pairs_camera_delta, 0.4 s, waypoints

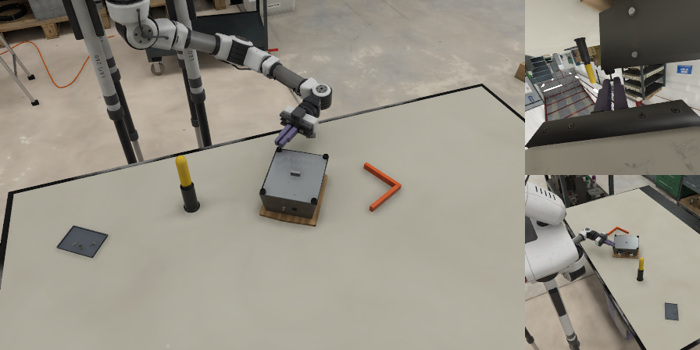R 53 -98 1260, -60 67 -43, 79 44 -43, 6. Base. Camera 954, -4 -70 -72

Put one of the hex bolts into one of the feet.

position x=+0 y=+2 z=+2 grip=-6 | base forward=+0 left=+0 turn_left=+0.0
